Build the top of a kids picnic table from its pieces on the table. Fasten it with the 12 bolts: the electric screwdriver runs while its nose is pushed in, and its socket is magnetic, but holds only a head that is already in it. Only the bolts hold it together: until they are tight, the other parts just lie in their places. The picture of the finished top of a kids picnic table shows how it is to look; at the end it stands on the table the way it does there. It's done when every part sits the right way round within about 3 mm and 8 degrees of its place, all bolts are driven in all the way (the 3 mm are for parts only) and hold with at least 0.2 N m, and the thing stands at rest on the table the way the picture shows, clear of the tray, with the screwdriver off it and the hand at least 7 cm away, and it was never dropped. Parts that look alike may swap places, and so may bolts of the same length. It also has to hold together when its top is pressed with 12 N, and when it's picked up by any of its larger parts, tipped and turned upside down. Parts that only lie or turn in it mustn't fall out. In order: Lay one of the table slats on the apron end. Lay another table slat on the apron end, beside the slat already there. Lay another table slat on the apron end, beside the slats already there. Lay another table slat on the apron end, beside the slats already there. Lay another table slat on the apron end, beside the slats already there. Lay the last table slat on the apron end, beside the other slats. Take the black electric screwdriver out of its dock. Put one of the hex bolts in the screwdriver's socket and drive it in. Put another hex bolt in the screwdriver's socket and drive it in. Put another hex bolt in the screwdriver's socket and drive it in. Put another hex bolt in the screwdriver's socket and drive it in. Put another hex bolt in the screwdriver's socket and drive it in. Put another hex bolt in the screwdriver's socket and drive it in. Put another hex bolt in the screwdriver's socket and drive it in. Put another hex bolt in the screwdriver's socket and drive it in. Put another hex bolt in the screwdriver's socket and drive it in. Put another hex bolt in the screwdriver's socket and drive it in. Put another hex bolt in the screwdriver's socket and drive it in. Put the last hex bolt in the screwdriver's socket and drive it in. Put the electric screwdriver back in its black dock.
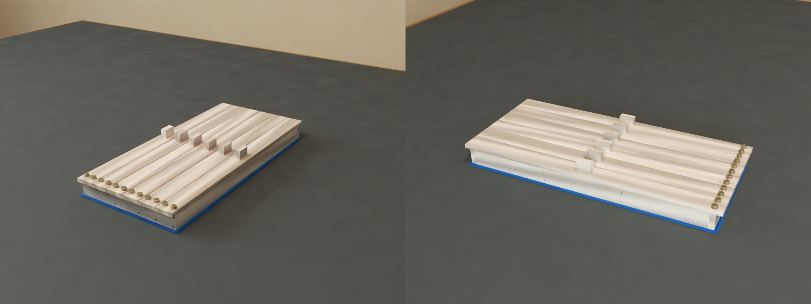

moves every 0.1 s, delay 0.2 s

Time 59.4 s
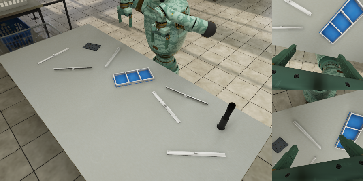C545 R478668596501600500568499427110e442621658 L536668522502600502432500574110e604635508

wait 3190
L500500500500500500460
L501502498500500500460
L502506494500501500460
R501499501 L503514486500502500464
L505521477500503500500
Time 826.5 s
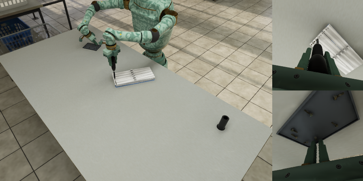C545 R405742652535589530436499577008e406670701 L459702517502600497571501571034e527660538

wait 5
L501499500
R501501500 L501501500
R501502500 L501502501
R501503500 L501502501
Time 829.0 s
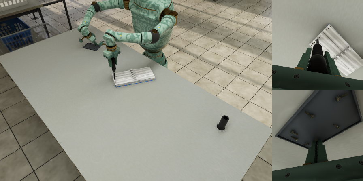C545 R405743652535589530436499577003e406671700 L459704517502600497571501571034e527661538

hold
hold
hold
hold
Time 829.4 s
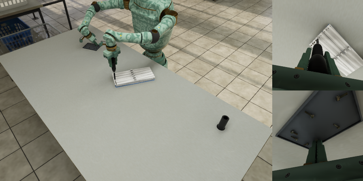C545 R405743652535589530436499577002e406671700 L459704517502600497571501571034e527661538

hold
hold
hold
hold
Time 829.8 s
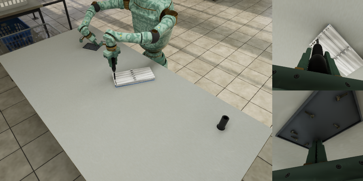C545 R405743652535589530436499577002e406671700 L459704517502600497571501571034e527661538

hold
hold
hold
hold
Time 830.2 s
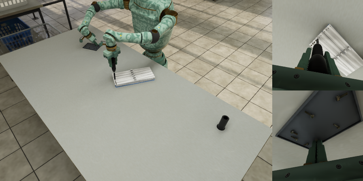C545 R405743652535589530436499577002e406671700 L459704517502600497571501571034e527661538

hold
hold
hold
hold
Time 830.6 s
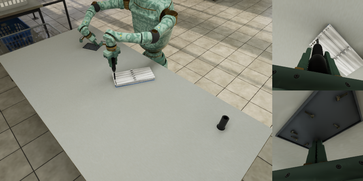C545 R405743652535589530436499577002e406671700 L459704517502600497571501571034e527661538

hold
hold
hold
hold
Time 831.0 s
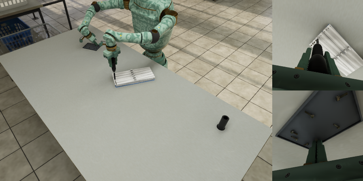C545 R405743652535589530436499577002e406671700 L459704517502600497571501571034e527661538

hold
hold
hold
hold
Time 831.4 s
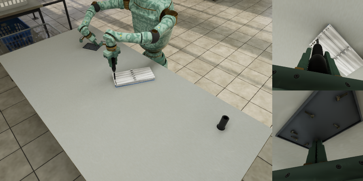C545 R405743652535589530436499577002e406671700 L459704517502600497571501571034e527661538

hold
hold
L500499501
hold
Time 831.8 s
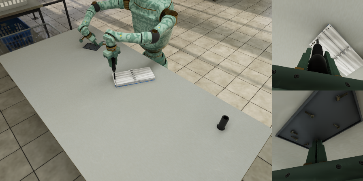C545 R405743652535589530436499577002e406671700 L459704517502600497571501571034e527661538

L500500501
L501501501
L501501501
L501501500
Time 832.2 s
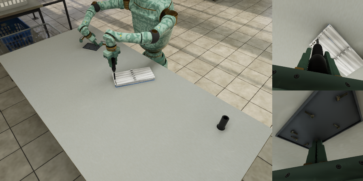C545 R405743652535589530436499577002e406671700 L459705517502600497571500571034e527662538

hold
L500500500
hold
hold
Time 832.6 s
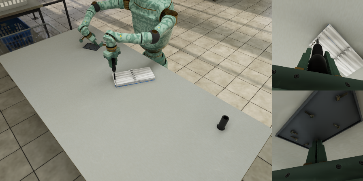C545 R405743652535589530436499577002e406671700 L459705517502600497571501571034e527662538

hold
hold
hold
hold
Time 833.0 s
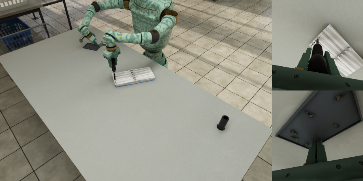C545 R405743652535589530436499577002e406671700 L459705517502600497571500571034e527662538

hold
R500498500 L501501500
R501495500 L501502500
R501490499499499501500 L501503500
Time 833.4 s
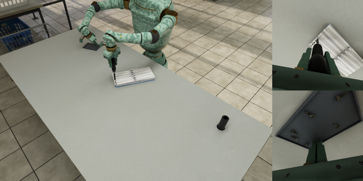C545 R405743652535589530436499577002e406671700 L459705517502600497571500571034e527662538

R501485498499498501500 L501504500
R501482493497496502500 L501505500
R504484486495491505500
R507488477491485508500 L500504500
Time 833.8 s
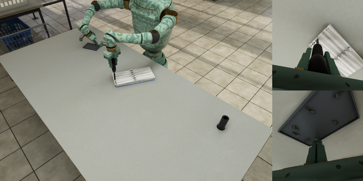C545 R405740652534589530435499576002e406669701 L459706517502600497571501571034e527662538

R510491466487478510500
R512493459483474511500
R513494456480472510500
R515494456479472509500
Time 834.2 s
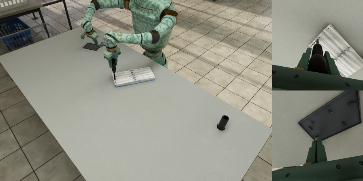C545 R408734642518595524420500560002e406666699 L459706517502600497571501571034e527663538

R515495456479473507500 L500504500
R516495456479474504500
R518494455478473501500
R520493455477472500500
